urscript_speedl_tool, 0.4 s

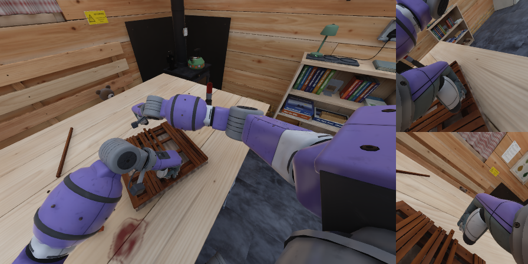R -266 415 476, -21 95 22, -67 -30 68, 0, tips 21 44 81, 17 47 124, 6 44 75, -10 40 66. L -88 450 226, -1 100 0, -81 -1 -58, 0, tips 21 -44 80, 17 -48 125, 6 -44 74, -10 -40 66. Base. Head -37 45. Camera 500, 0 71 70, 100 0 0

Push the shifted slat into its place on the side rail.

speedl(in_tool([0.000, 0.000, 0.000, 0.00, 0.00, 0.00]), a=5) # right
rq_move(255) # right
set_thumb([0.000, 0.000, 0.000]) # right
set_index([0.000, 0.000, 0.000]) # right
set_middle([0.000, 0.000, 0.000]) # right
set_ring([0.000, 0.000, 0.000]) # right
speedl(in_tool([0.008, -0.001, -0.036, 0.00, 0.00, 0.00]), a=5) # left
rq_move(255) # left
set_thumb([0.000, 0.000, 0.000]) # left
set_index([0.000, 0.000, 0.000]) # left
set_middle([0.000, 0.000, 0.000]) # left
set_ring([0.000, 0.000, 0.000]) # left
set_base([0.000, 0.000, 0.000])
set_head([0.00, 0.00])
